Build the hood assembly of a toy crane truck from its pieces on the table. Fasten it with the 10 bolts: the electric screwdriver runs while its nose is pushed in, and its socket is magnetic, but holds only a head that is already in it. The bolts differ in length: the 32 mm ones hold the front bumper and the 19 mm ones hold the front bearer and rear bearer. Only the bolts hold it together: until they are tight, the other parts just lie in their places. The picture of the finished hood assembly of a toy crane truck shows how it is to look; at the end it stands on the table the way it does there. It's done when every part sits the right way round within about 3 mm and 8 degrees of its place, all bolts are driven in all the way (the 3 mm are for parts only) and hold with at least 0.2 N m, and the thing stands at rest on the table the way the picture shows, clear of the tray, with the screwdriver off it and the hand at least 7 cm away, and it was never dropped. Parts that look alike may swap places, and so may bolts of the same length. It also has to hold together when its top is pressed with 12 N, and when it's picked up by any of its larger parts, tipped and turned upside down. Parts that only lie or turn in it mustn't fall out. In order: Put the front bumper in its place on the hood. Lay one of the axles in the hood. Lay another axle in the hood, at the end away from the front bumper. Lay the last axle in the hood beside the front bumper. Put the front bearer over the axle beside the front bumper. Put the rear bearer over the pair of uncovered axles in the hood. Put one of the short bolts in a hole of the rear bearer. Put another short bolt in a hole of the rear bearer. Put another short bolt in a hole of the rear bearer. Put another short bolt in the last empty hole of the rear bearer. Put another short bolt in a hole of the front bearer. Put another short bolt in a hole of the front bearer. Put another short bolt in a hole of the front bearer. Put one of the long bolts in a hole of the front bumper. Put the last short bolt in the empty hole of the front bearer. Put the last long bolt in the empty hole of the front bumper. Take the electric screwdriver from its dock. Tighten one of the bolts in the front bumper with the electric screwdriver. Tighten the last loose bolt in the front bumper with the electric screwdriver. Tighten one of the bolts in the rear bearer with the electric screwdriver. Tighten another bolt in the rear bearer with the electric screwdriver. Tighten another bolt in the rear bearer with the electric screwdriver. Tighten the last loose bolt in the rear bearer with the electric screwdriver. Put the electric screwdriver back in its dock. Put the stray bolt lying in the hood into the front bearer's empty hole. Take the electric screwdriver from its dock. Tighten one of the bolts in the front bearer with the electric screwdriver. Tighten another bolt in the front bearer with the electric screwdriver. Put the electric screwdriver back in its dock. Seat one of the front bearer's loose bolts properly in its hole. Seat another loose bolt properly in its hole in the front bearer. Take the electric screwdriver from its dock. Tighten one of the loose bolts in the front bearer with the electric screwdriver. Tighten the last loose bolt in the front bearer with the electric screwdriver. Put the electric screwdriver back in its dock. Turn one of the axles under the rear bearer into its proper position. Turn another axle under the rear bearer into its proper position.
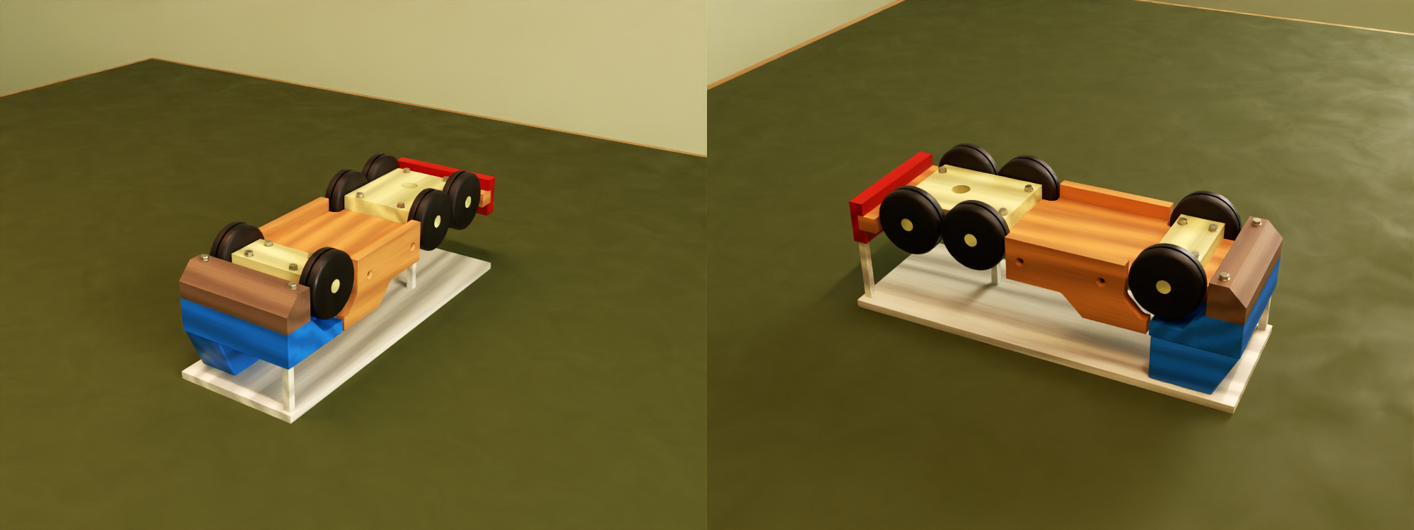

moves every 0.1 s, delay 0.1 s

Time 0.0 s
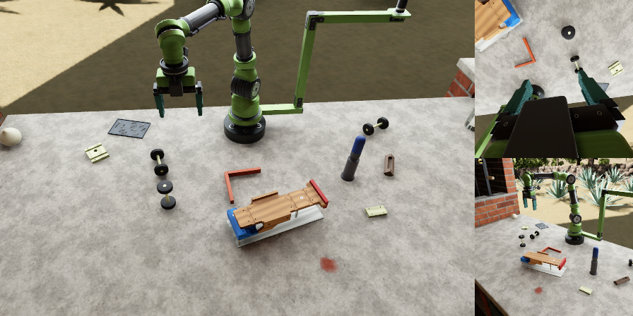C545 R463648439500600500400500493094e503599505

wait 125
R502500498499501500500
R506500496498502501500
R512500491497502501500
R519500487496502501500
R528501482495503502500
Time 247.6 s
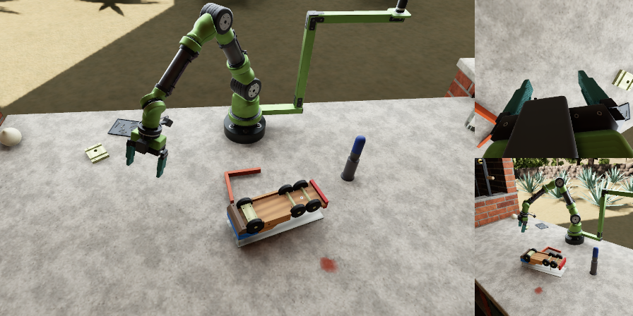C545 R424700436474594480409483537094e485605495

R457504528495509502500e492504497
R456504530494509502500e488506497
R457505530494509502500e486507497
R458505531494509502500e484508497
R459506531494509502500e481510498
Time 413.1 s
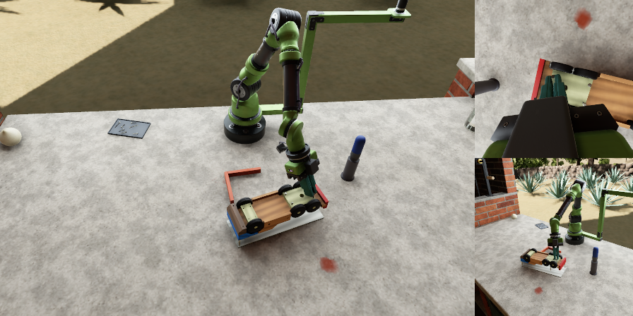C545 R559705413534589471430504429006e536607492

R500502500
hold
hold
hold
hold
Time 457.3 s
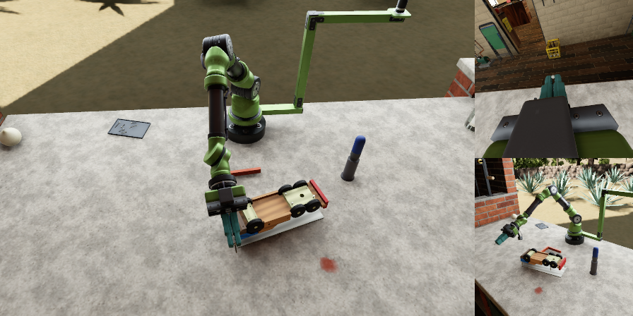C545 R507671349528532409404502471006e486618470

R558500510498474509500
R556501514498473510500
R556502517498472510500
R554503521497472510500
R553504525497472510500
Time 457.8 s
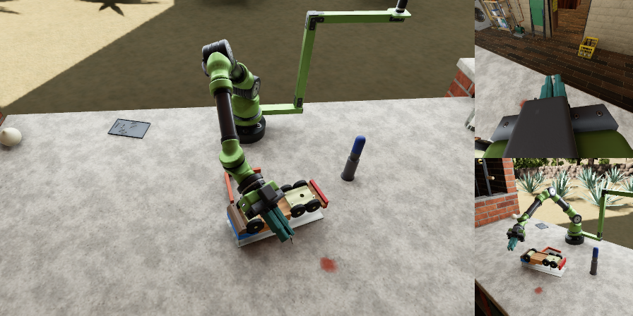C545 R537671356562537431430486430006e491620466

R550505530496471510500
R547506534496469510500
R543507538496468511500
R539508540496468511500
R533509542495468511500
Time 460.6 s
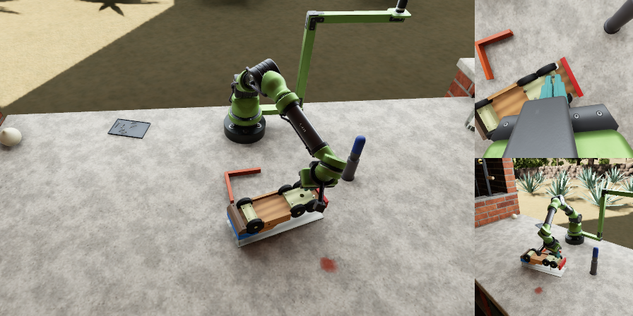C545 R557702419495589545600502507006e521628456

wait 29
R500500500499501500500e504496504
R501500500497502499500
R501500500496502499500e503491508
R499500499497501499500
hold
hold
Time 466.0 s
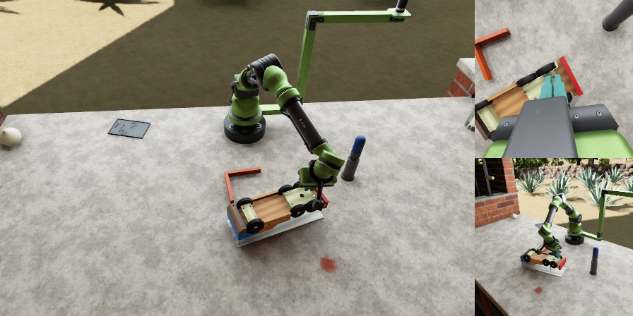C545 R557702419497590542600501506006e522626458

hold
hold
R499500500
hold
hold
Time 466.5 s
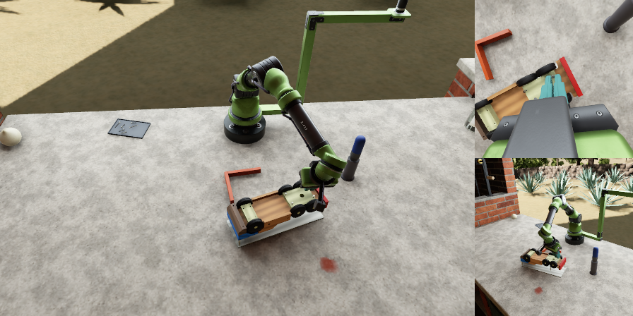C545 R557702419496590544600502507006e523627458

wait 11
R500501500
R500502500
R500503500
R500503500
R500503500
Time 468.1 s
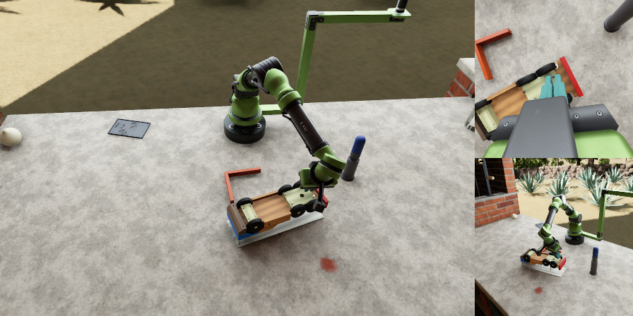C545 R557703419496590544600502507006e523627457

R500503500
R500503500
R500503500
R500503500
R500502500
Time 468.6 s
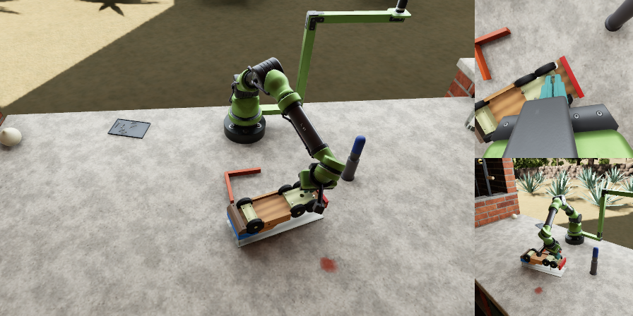C545 R557705419496590544600501506006e523627457

R500501500
hold
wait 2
Re525496510
hold
R501499500500500500514
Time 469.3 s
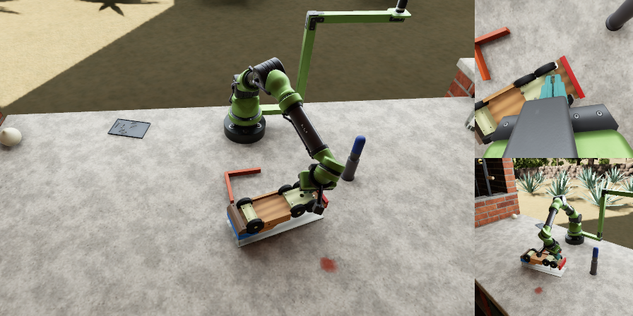C545 R557705419496590544600502506006e529627460

R500500500500500500504
hold
hold
hold
hold
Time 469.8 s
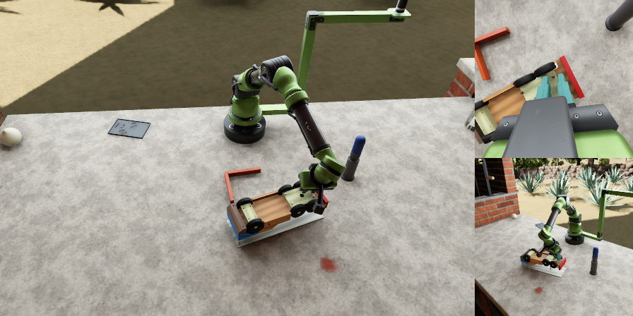C545 R557705419496590544600502507010e529626460

hold
hold
hold
hold
hold
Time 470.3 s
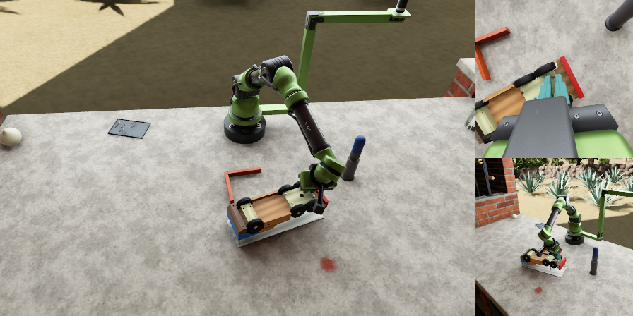C545 R557705419496590544600502507010e529626460

hold
hold
hold
hold
hold
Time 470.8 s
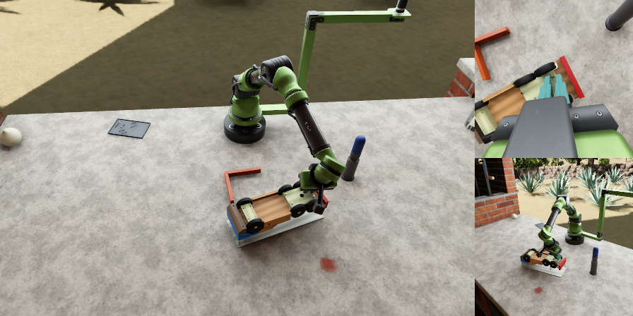C545 R557705419496590544600502507010e529626460

hold
hold
hold
hold
hold
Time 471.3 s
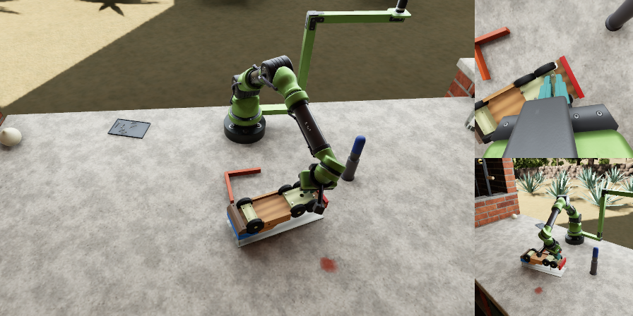C545 R557705419496590544600502507010e529626460

hold
hold
hold
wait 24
R500497499
R500493498
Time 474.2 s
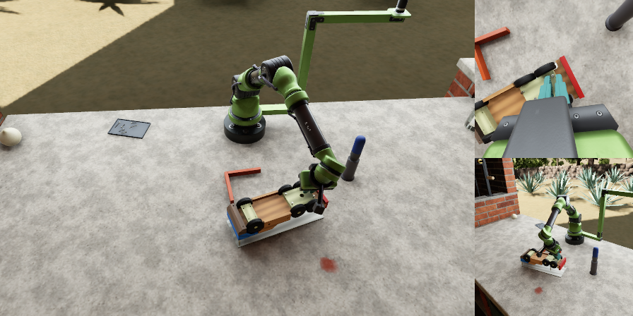C545 R557705419496590544600502507010e529626460

R498488497501500497500
R495485497502501493500
R488488495503504484500
R482494493503507475500
R476497489499511470500
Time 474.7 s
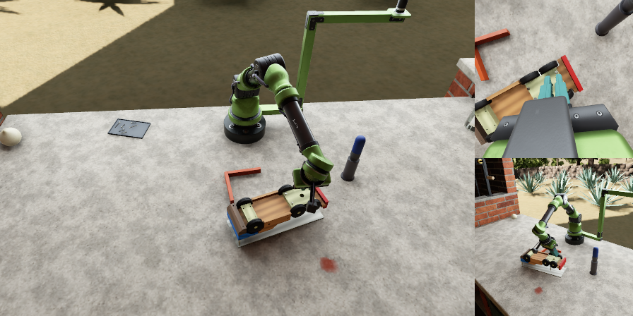C545 R553699417512588547599485503010e524625460

R472497485495513470500
R467497480490515472500
R462497476486517475500
R458498474483518480500
R455498475482519485500
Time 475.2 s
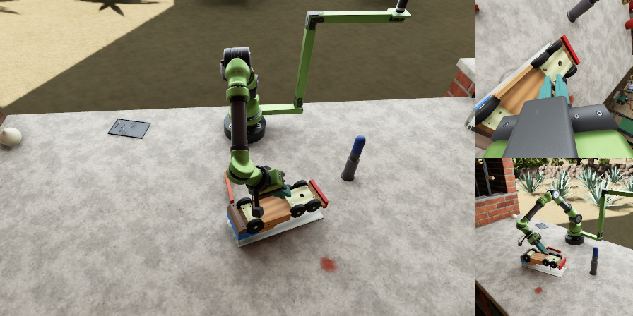C545 R534698405567572518574434486010e498620464

R452498478482519490500e470493517
R450499481482518493500
R449500484483517496500
R448500487484518499500
R447500490485518502500
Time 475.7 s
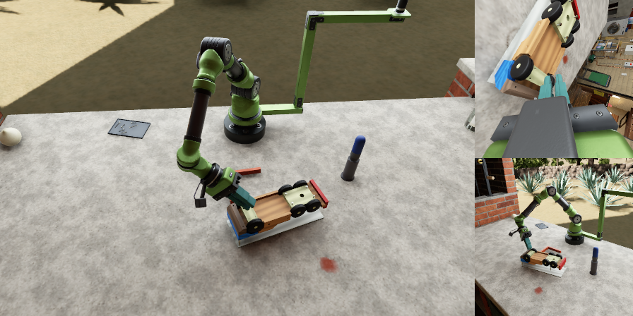C545 R507697395573562471561422487010e485617472

R446502493487517503500
R445503498488517505500
R445503501489517506500
R445504505490516507500
R446504508492516507500
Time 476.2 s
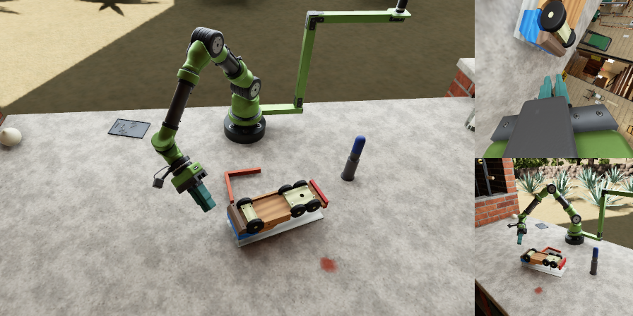C545 R480699394556558440563424485010e481615478

R447504511493516508500
R448503515494516509500
R449504519495516510500
R449504521497515510500
R450505524498515509500e499497507
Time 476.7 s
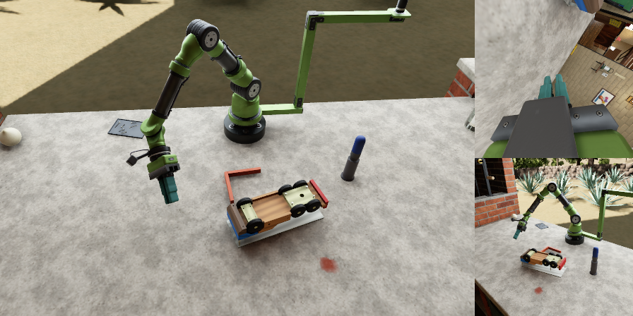C545 R452701402526556421569432474010e477613485

R452505527499515509500
R455506530500515510500
R456506534501515510500e503498502
R460507536502515509500
R463507537503514509500
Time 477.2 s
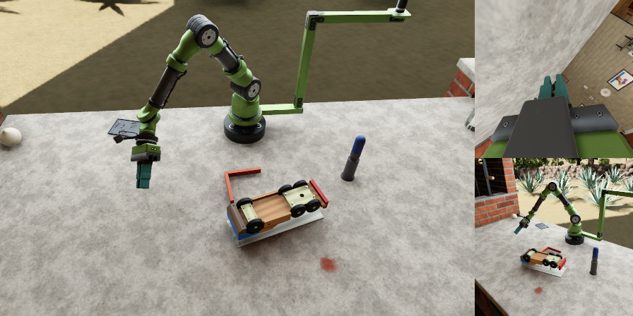C545 R427704419493558419570444455010e477612488

R464508541503514509500
R465509543504514508500e499500500
R468509545505514507500
R471508546506514507500
R473508549507514507500
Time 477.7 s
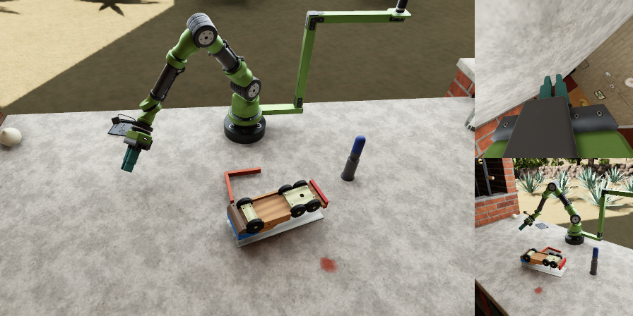C545 R409708441464560429562458434010e476611489

R476508550507513506500
R480509551508513505500
R484510553508514505500
R487510553509513504500
R490511553509513503500
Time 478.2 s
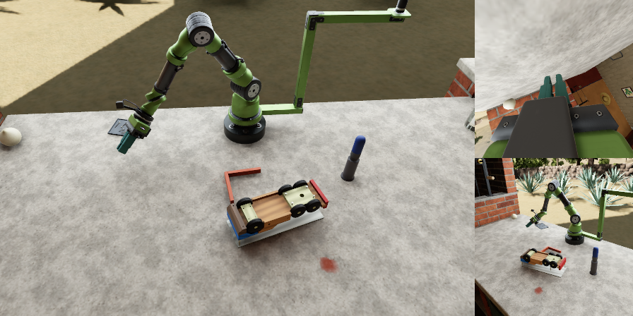C545 R398713469442564449547475415010e475611491

R493511554509513502500
R496511554509513502500
R500511553509512501500
R502512550509512500500
R504511543508510500500e493509488
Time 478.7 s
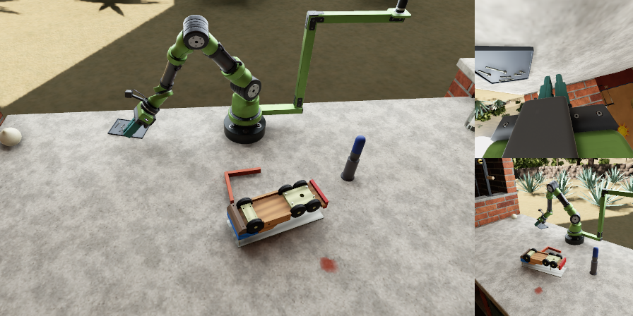C545 R396719498432568475527491404010e472613491

R505509535507508500500
R504506524505506499500e496508490
R502503516503504499500
R502502508
hold
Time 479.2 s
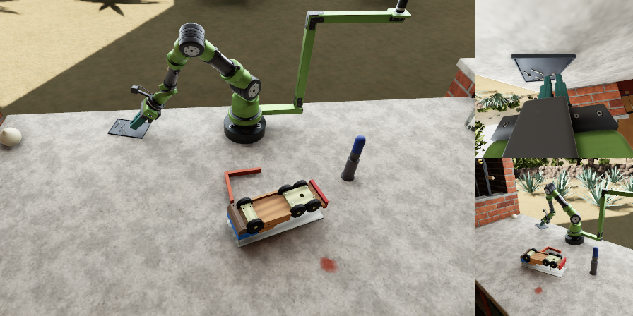C545 R398722512430571489515500401010e468617486

hold
hold
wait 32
R497501499
R493502499
R488503498
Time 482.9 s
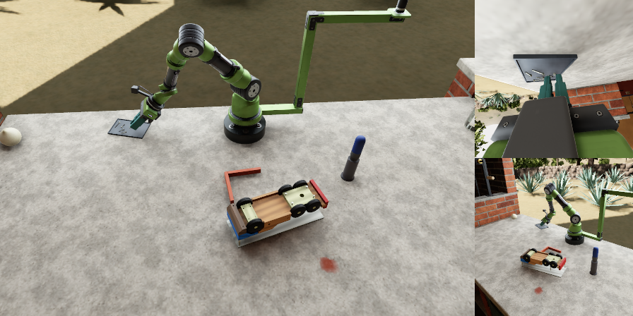C545 R397723512430571489515500401010e468618486

R483504498
R480505498
R480505497e490514490
R486506497
R494507498
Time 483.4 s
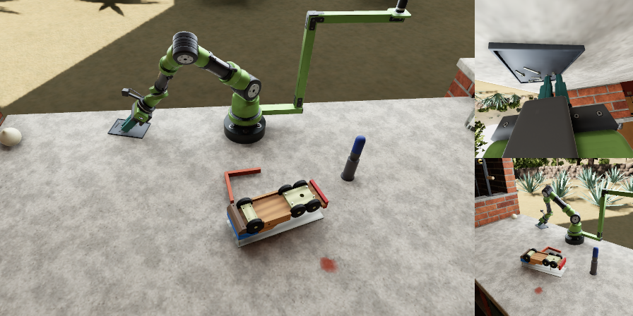C545 R387725511430571489516500401010e463624483

R499506500
R500504500
hold
R500502500500500500490
hold
hold
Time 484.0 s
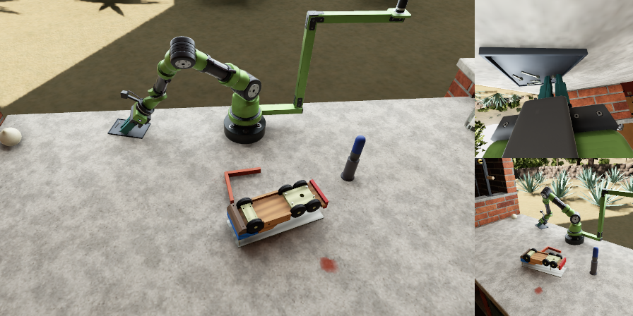C545 R387727511430570489515500401010e462625482

hold
hold
hold
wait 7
R500498500
R501495500
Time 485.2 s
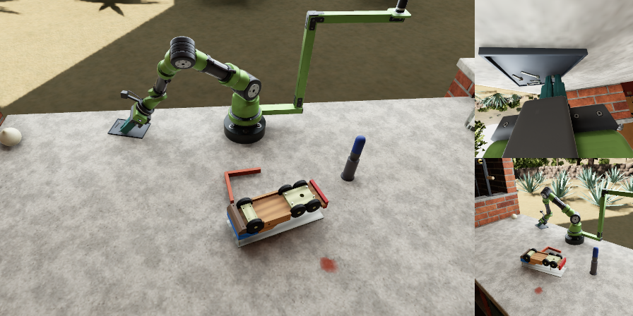C545 R387727511430570489515500401006e461625482

R501493501500507500500
R501494502500517500500
R502496503500523500500
R503499504501526500500
R503502503501522500500
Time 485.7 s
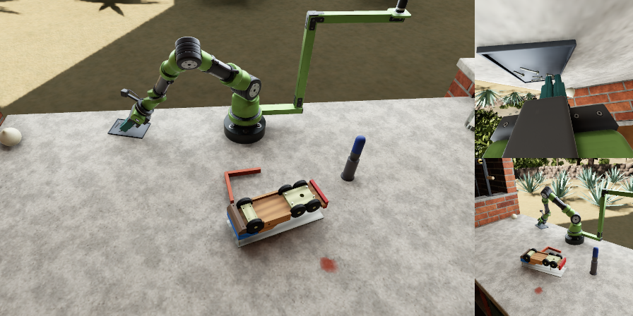C545 R388724511429571503495500400006e467624478

R502504501500514500500
R501505501500507500500
R500506501500503500514
R500504500500500500505
R500502500
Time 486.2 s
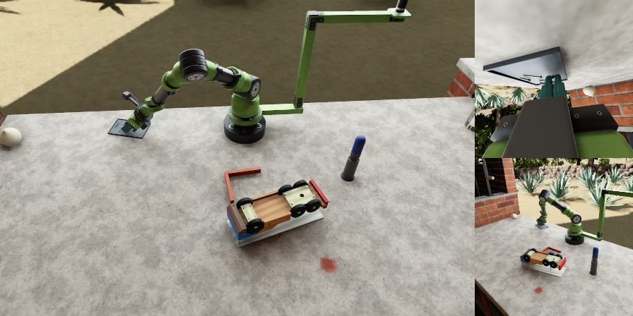C545 R389726512432571521471500404006e470628469

R500501500500500500500
hold
R500500500
hold
hold
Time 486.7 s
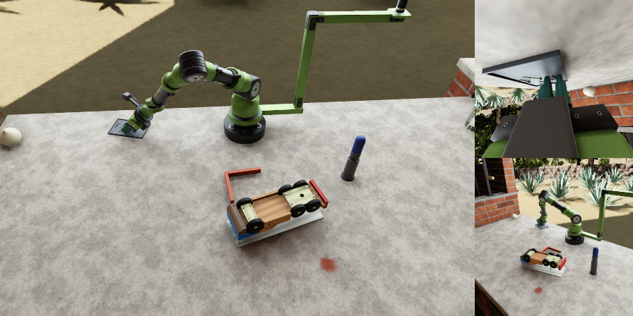C545 R389727512432571520471500404011e470629469

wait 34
R500497500
R500493500500500500504
R507491497498495502500
R518492493496489504500
R525493494497486507497
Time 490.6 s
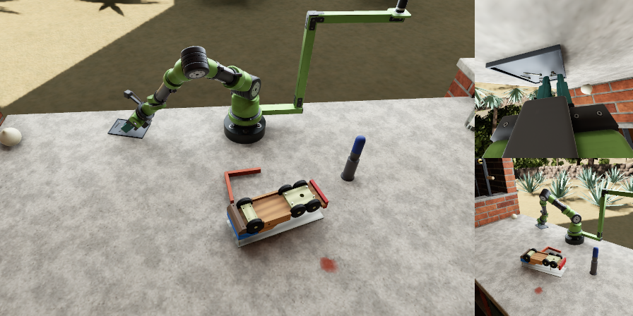C545 R392724511429569513479497402015e473625471

R526493497501486512500
R521495501504489512500
R513498503505494509500
R505500503503497505500
R502501501502499502500
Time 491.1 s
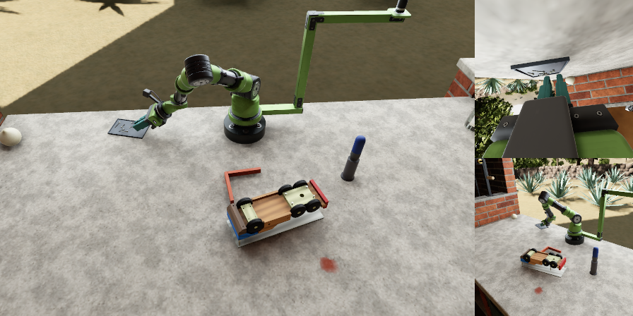C545 R401722511418557504495499400012e474630465

hold
R500500500500500500500
hold
hold
hold
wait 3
